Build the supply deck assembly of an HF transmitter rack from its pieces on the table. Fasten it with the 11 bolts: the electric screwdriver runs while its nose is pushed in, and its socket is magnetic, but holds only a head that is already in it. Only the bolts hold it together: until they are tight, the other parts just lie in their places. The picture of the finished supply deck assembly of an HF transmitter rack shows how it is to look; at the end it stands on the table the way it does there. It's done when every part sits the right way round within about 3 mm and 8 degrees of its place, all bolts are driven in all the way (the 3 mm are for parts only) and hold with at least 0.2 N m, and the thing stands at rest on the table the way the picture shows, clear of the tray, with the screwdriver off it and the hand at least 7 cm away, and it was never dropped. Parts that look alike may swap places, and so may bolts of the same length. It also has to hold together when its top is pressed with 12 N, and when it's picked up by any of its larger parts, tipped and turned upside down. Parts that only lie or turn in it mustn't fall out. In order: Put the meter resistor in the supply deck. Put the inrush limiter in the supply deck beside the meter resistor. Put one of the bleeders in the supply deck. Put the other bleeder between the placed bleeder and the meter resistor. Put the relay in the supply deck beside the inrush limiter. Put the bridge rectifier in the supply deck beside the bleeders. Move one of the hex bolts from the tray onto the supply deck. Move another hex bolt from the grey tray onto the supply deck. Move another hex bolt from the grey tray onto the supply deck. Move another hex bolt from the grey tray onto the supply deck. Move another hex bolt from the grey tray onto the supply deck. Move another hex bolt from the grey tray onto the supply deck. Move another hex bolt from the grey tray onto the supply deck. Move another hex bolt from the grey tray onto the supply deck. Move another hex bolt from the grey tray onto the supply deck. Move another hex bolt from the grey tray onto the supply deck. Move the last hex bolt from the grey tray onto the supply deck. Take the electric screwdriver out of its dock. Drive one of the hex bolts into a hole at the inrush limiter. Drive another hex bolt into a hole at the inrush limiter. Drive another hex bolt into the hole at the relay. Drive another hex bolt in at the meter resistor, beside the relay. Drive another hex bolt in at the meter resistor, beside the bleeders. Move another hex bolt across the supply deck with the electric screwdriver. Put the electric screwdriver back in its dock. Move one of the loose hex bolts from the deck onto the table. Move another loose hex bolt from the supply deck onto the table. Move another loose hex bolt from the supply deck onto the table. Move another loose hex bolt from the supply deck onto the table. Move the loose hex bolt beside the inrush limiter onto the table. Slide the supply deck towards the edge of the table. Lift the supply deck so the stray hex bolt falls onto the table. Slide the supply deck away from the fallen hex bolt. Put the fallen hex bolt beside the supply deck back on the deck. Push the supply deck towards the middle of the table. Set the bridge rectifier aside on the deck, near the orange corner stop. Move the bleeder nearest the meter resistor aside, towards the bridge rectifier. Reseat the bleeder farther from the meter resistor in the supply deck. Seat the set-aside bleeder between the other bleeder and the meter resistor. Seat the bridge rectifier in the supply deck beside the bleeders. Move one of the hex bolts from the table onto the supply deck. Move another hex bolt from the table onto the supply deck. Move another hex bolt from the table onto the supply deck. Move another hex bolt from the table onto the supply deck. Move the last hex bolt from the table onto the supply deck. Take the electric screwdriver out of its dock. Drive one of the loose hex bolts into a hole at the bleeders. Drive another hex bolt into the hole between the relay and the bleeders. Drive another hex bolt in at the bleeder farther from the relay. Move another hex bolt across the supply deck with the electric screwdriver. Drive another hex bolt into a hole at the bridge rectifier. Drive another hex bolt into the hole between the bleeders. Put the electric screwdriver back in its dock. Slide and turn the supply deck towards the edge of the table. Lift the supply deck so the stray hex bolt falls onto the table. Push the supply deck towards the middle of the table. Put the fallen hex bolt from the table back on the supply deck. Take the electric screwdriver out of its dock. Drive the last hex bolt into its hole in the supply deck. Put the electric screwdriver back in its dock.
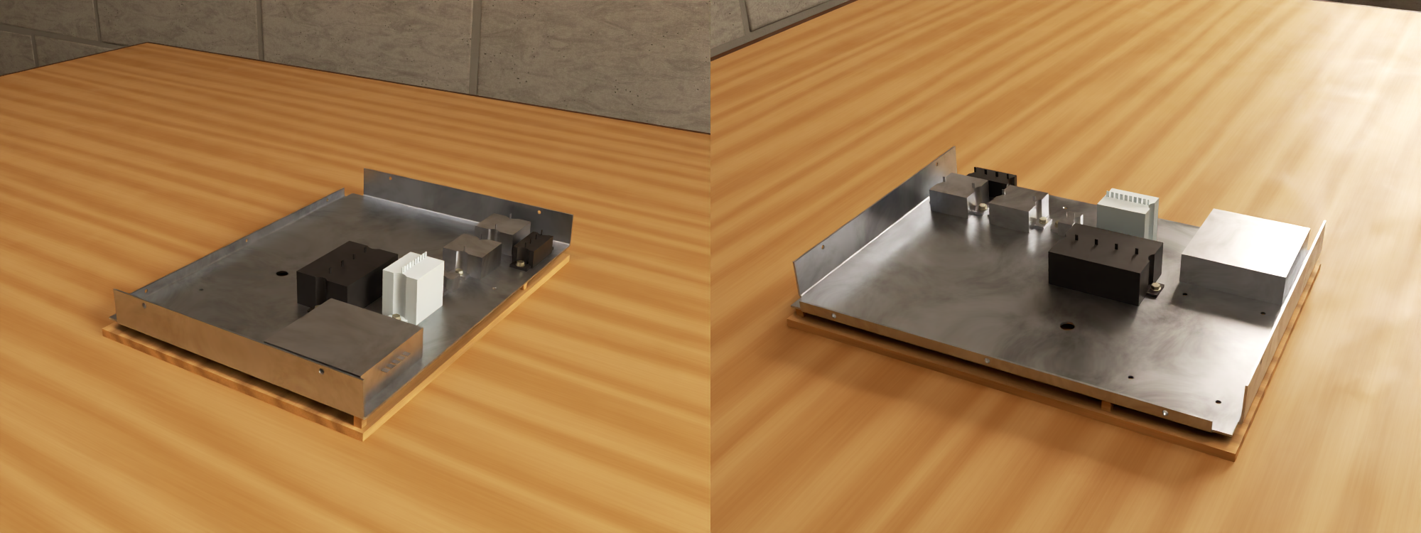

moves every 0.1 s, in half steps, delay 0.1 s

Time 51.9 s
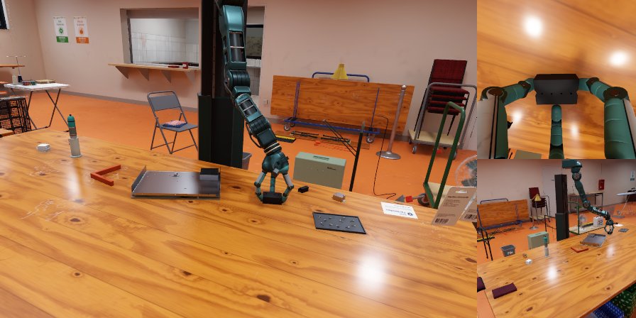C520 R538620490500600500419500558061t500455652i539522652m477513649e501530553

R502482499
R500470500
R498460501
R491454502
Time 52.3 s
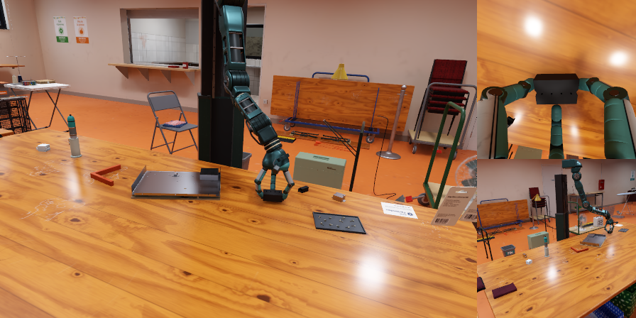C520 R538617490500600500419500558061t500455652i539522652m477513649e501531556

R484450503500498500500
R471454509
R453466516500498500500
R431480523501496502500
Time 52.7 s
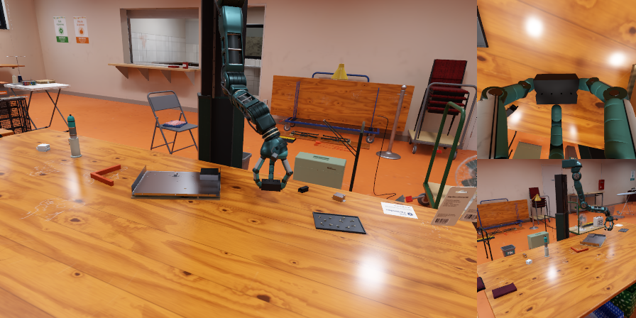C520 R534607491500600499418501558061t500455652i539522652m477513649e497532561

R412488526501494502500
R402494529
R398498530500496500500
R398500533500494500500
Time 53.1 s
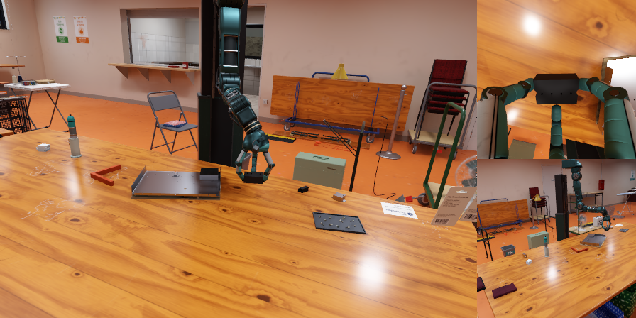C520 R517603496500600499417500555061t500455652i539522652m477513649e492534570

R399500535501494502500
R400500536501494502500
R400502536501494502500
R398500533501494502500
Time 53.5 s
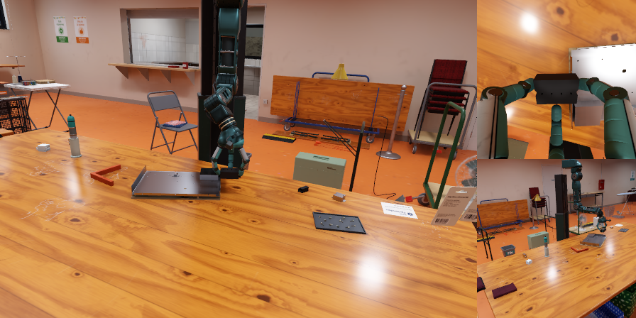C520 R496603504501600499414501552061t500455652i539522652m477513649e491535577

R399496532501494502500
R401498531
R406502531503496503500
R415502529503494503500
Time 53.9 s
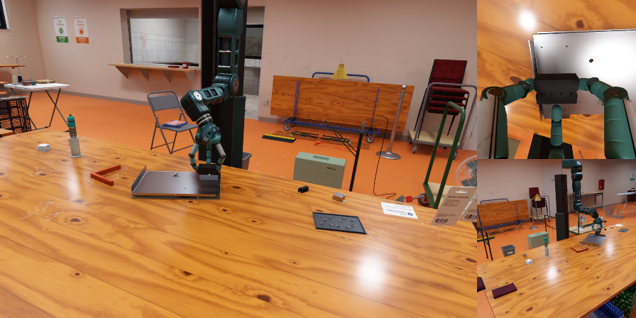C520 R475603511501600499413502549061t500455652i539522652m477513649e490534577

R424500524t500513498
R442500517501498502500
R462500508501498502500
R481500503
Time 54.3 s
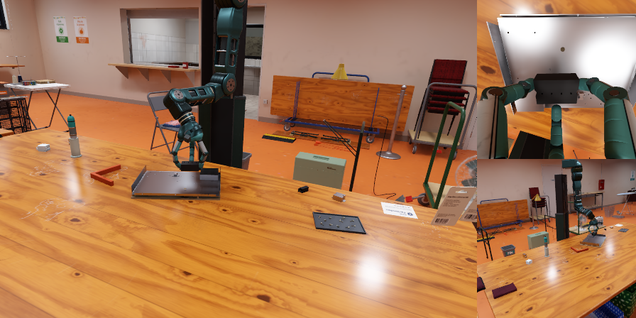C520 R459603517501600499411501546061t500455652i539522652m477513649e486534574

hold
hold
hold
hold
